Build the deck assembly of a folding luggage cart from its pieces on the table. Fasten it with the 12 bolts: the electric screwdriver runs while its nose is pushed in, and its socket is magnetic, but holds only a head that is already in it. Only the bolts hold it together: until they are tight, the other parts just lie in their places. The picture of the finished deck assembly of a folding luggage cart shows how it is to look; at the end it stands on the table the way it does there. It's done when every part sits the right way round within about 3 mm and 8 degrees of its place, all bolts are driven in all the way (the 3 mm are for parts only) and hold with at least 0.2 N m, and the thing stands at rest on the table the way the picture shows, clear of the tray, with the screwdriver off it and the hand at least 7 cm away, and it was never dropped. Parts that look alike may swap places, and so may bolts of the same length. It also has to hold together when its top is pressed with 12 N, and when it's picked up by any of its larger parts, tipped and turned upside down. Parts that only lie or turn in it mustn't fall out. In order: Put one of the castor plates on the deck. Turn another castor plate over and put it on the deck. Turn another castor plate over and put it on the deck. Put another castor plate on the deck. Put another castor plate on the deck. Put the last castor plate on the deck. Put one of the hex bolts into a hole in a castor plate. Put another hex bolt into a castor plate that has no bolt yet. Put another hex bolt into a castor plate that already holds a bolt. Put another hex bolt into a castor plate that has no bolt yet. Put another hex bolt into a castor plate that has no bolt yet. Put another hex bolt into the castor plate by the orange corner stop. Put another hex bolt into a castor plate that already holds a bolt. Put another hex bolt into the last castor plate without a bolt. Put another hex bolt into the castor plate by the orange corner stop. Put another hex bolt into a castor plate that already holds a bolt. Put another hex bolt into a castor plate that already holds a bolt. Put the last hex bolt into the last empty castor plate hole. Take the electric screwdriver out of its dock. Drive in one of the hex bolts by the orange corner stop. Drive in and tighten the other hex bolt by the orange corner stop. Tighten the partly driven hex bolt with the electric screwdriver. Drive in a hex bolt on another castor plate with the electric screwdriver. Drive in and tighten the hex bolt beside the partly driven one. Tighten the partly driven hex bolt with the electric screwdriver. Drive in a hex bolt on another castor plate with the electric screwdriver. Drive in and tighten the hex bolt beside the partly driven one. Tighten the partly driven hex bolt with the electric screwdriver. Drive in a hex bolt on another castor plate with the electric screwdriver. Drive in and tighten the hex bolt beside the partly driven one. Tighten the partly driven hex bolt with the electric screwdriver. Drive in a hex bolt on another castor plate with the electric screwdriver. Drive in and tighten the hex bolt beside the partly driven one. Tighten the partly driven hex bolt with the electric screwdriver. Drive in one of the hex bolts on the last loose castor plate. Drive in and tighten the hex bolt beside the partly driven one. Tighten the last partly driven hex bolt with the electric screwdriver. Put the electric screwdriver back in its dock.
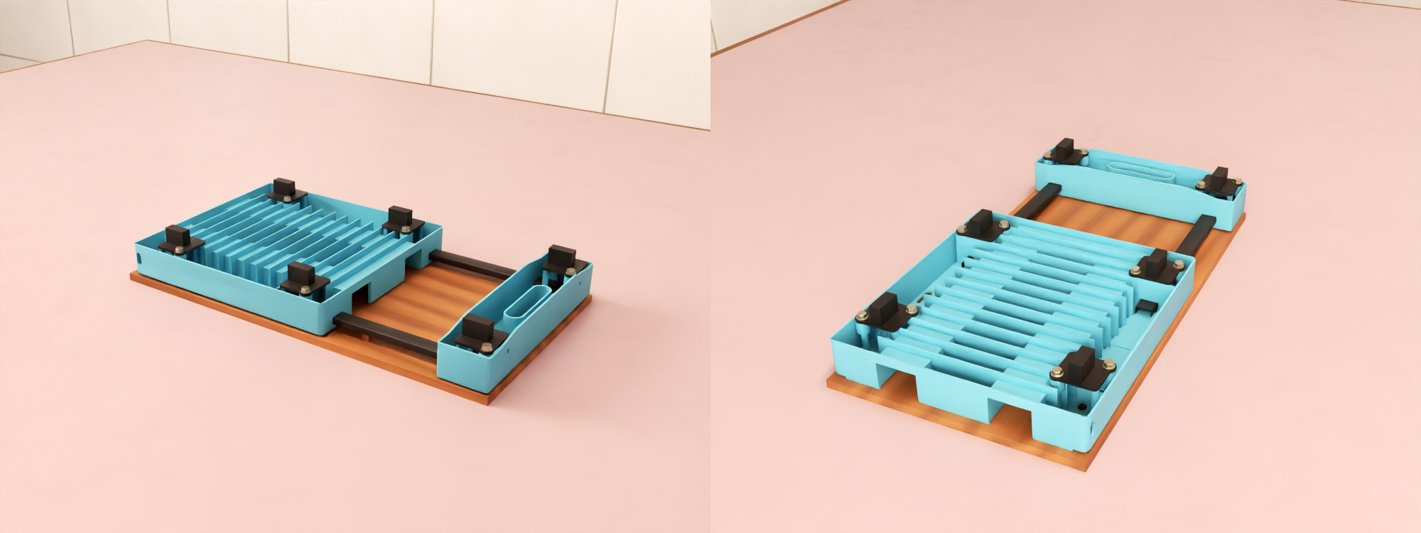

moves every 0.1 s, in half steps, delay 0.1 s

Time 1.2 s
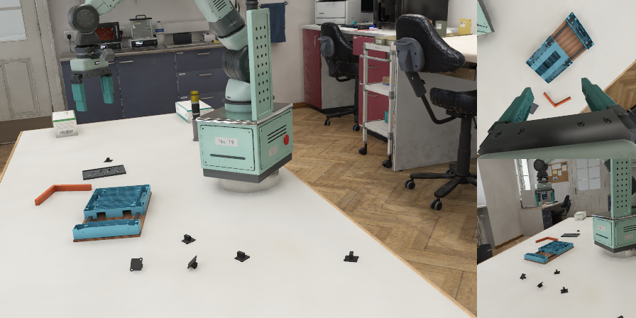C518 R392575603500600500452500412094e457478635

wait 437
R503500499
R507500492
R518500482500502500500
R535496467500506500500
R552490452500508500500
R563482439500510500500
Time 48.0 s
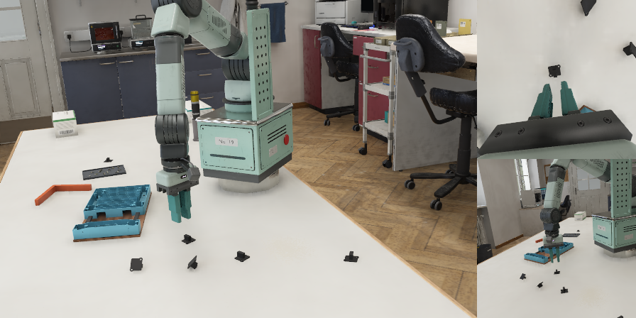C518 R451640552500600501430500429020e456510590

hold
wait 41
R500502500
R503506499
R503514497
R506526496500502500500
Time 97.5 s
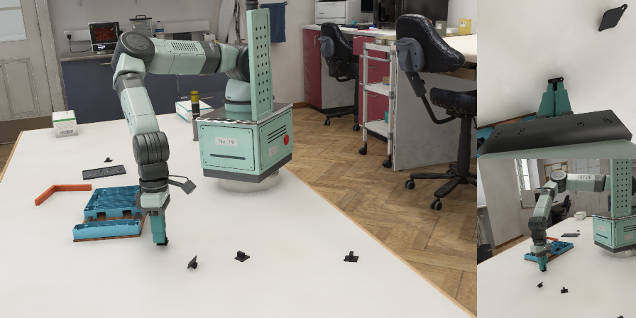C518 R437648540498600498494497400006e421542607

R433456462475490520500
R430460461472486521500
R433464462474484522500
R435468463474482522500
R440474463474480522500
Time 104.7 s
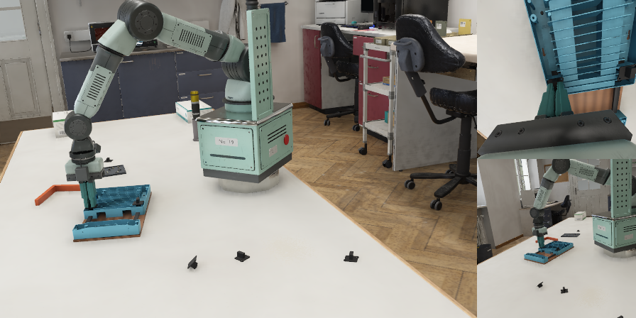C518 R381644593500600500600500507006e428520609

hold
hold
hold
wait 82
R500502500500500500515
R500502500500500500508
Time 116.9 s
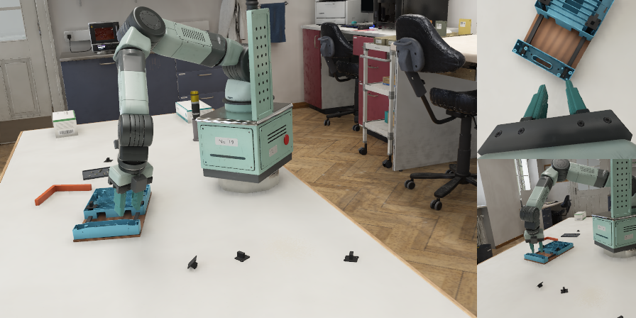C518 R419632552473592527571500570036e429527602

R569502442512468513500
R568502443509468515500
R571504442509468515500e564522444
R570504444509468515500
R574506446508468516500
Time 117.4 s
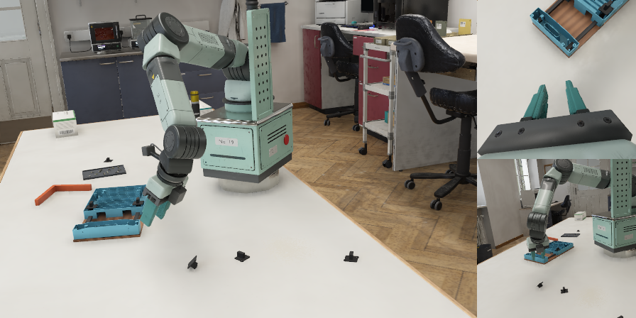C518 R437633536454585525548500588036e446531585

R574508446506468517500
R571510447504468517500
R573512448504468517500
R571514451504468517500e572536466
R565516457502472516500
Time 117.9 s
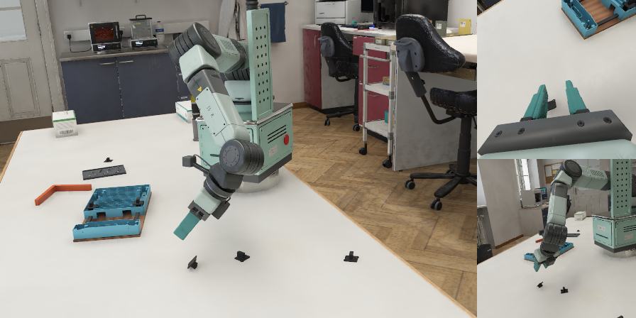C518 R456635522436575513520500598036e466538572

R557516465501476513500
R539512477501482509500e535524488
R520508487500490504500
hold
hold
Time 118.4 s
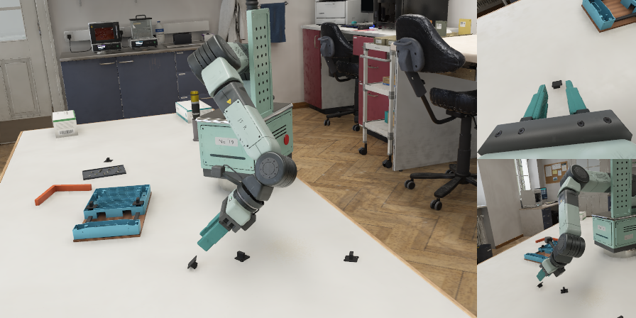C518 R467638515428569503504499600036e478546567

R500500500
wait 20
R498502499
R496506500
R488514502
R480526501500498500500
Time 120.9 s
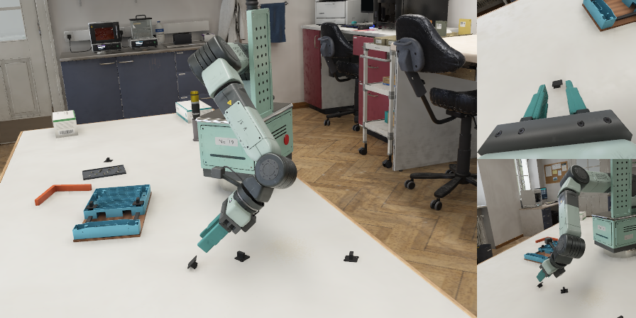C518 R467639515428569503504500600036e478546567

R476532501
R478534502500498500500
R481528499
R489522500e491518501
R493518501
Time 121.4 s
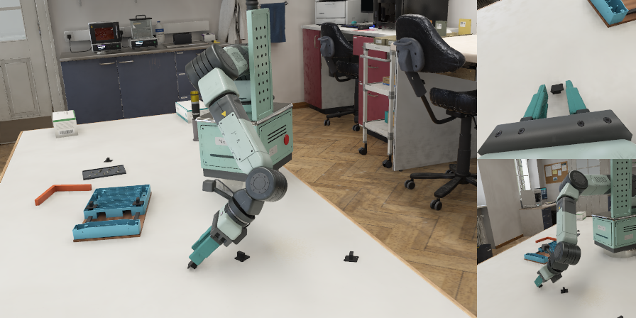C518 R461647515428569502503500600036e476551567

R494514500
R494514500
R496510499
R498506499
hold
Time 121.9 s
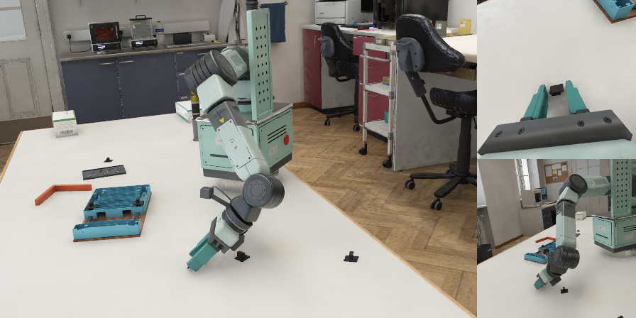C518 R460650515428569502503500600036e475554567

hold
R500500500500498500481
hold
hold
hold
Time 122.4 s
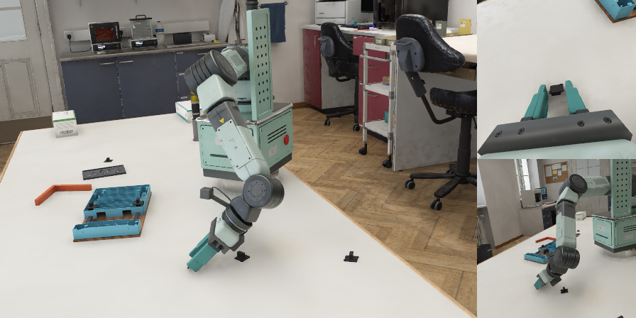C518 R460651515428569502502500600028e475554567

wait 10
R500498500
R500496500
R500488500
R500482500
R500480500500502496500
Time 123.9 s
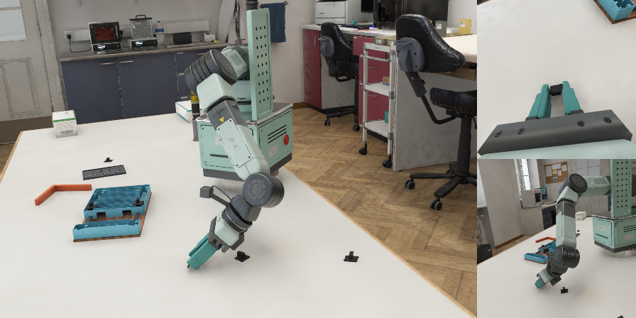C518 R460649515428569502502500600025e475553567

R500480500500502489500
R500484500499500480500
R499492502500500472500
R499498502500500468500
R500500500499500465500
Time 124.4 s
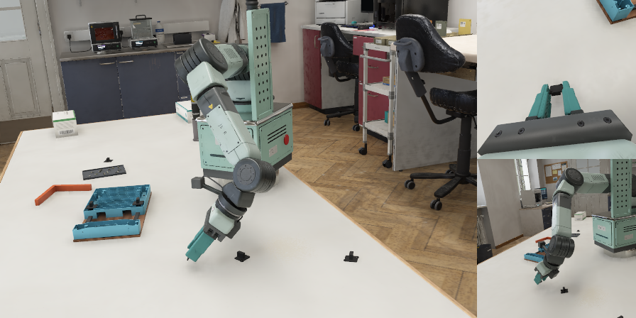C518 R460645515438578502503500600025e468547570

R501500498498500462500
R501500498499500461500e434498529
R500502500501500461500
R499502502500500463500
R500500500499500465500
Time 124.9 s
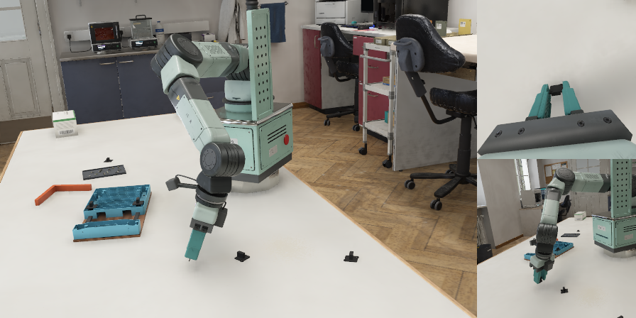C518 R460645515467594501503500600025e453545577

R500500500500500463500
R500500500500500463500
R500500500500500463500
R500500500500500463500
R500500500500500463500
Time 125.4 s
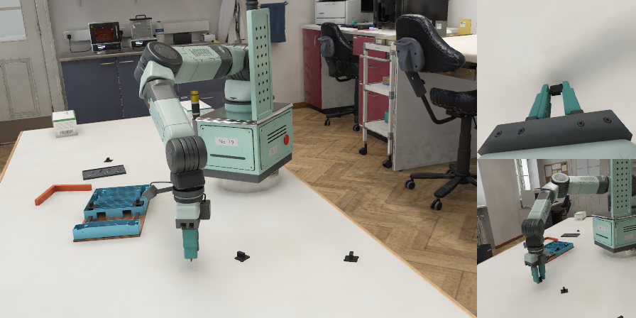C518 R460645515500600501502499600025e440550585

R497500501498500462500
R497500501498500462500
R500500500500500463500
R502502501500500463500
R500502500500500463500
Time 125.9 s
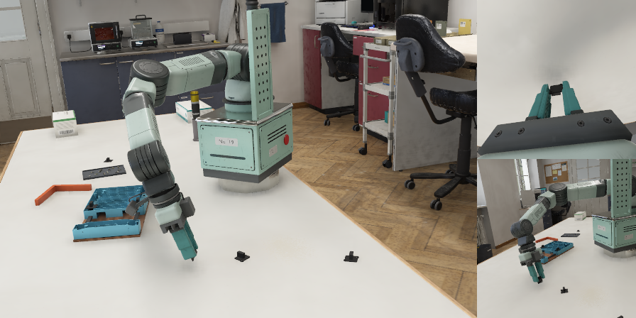C518 R460645515534594500502500600025e432561591

R500500500500500463500
R500500500499500465500
R502502501499500465500
R502506501501500470500
R500510500501500477500
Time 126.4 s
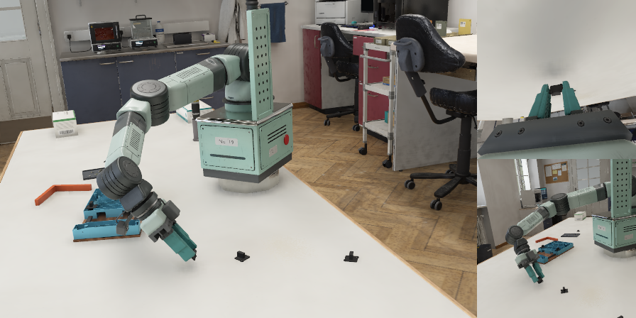C518 R460645515562578499502500600025e432574593

R500514500500500485500
R502518501
R500518500
R500514500500500500500
R500510500
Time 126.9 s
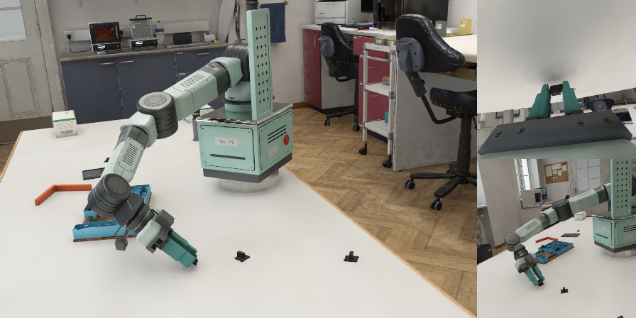C518 R460649515572570499502500600025e436581591

R502506501
R500504500
hold
hold
hold
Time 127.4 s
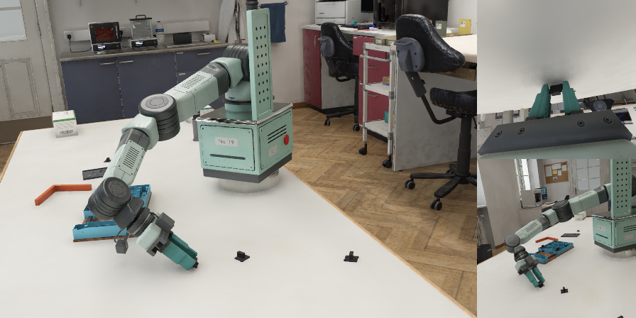C518 R460650515572570499502500600025e437583591

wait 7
R500502500500500500515
R500502500500500500511
hold
hold
hold
R500496500
R500492500
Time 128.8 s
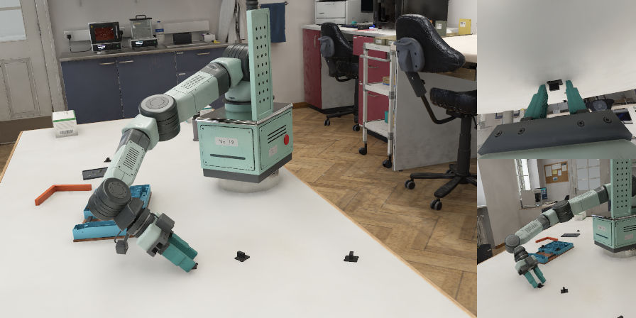C518 R460651515572569499502500600036e437583590

R498486499
R500478500
R501472498501504503500e475486518
R499472497500512506483
R497474497501520509500
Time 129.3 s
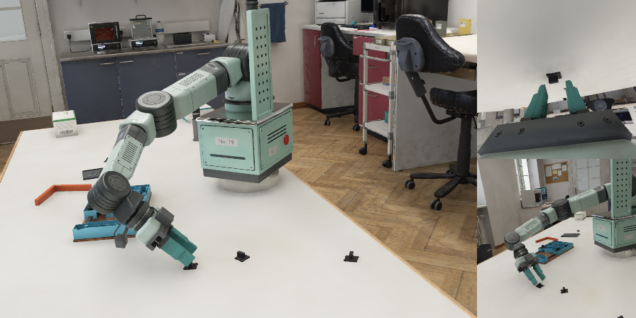C518 R460646515571570498503499600036e434580592

R499480497501526513500
R501486498502530516500
R499490497502532516500
R499492497505534515500
R499494497507536516500
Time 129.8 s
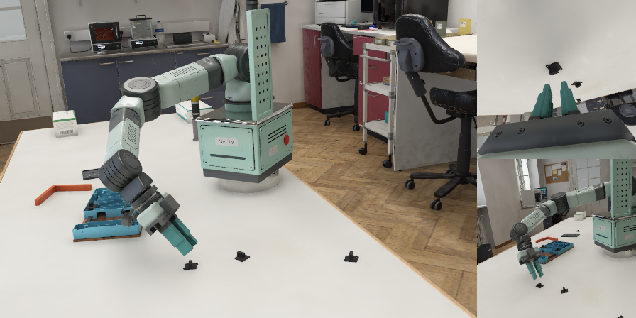C518 R460642514560578484527500596019e424571602

R500496496507534516500
R500496496507534516500
R500498496508534516500
R499498497511534515500
R499500497512534513500
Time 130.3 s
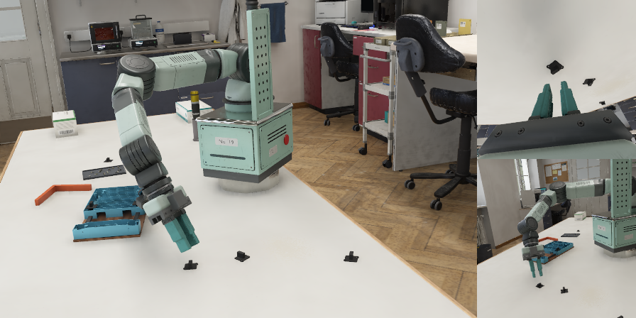C518 R460641513541587473556500583019e422555602

R499500497512534513500e528446474
R500500496512534513500
R500498496513536512500
R500498496515536510500
R499500497515534510500
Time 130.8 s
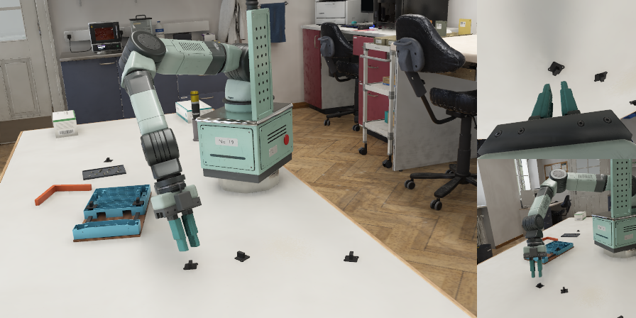C518 R460641512521594473579500561019e431541595

R499502497515534510500
R499500497516534509500
R500500496517534507500
R500502496517534505500
R501502496517534505500
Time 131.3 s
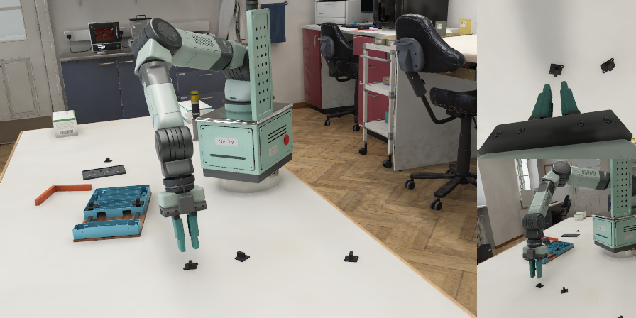C518 R459641512506598483594500533019e442535586

R501500496517534505500
R501500498516532504500
R501500498514528502500
R499500497511522500500
R499500497506514500500
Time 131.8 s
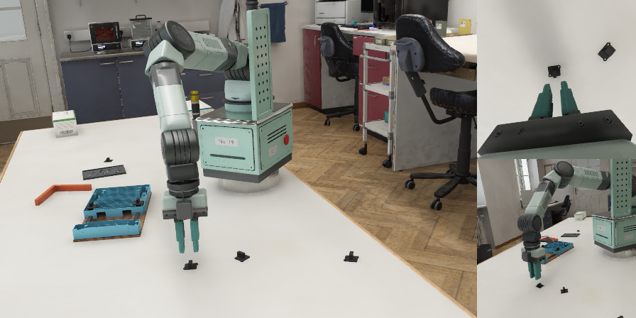C518 R459641511500600497600500504019e450537580

hold
R500502500502502501500
hold
hold
hold
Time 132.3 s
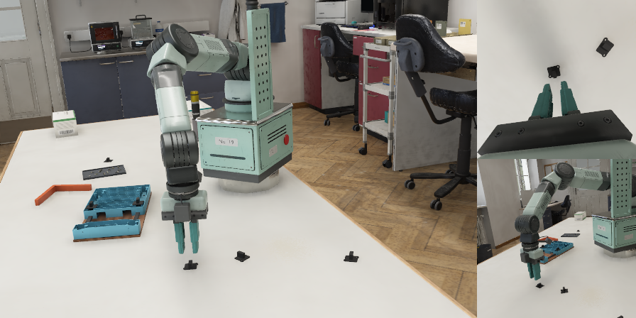C518 R459641511499600501600501497019e452538579

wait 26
R499506502
R500514504500498500500
R499526508
R498532510500498500500
R498534510501498498500
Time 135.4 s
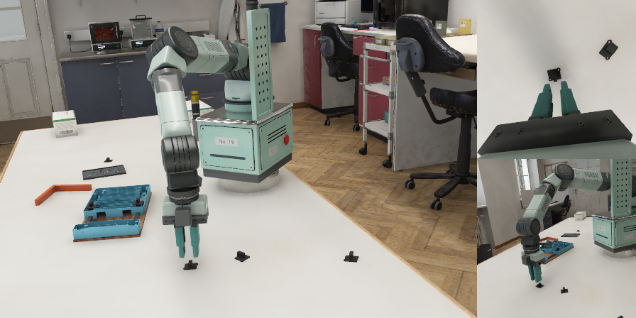C518 R459645512499600500600501498019e451540579

R499532508
R499526504498498499500
R499518502
R500510500
R500506500
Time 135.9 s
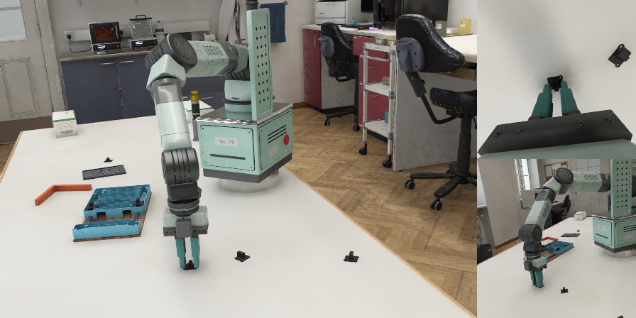C518 R459651513500600500600500500019e450544578

hold
R500500500500500500480
hold
hold
hold
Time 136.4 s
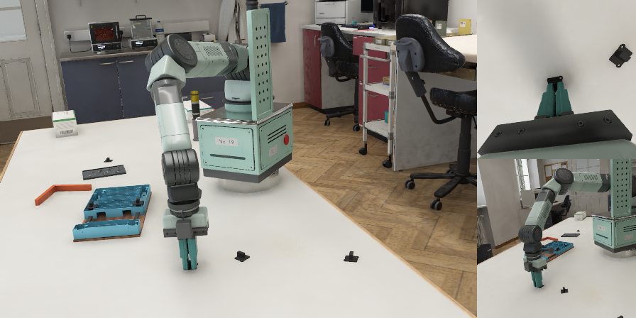C518 R459652513500600500600500500007e451544578

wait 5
Re529482488
hold
hold
hold
hold
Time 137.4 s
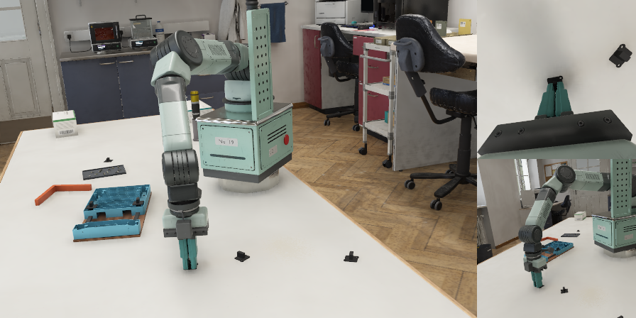C518 R459652513500600500600500500006e454542577

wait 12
R500498500
R500492500
R500486500
R497478503500506500500
R494474509502512501500
R488468513502522501500
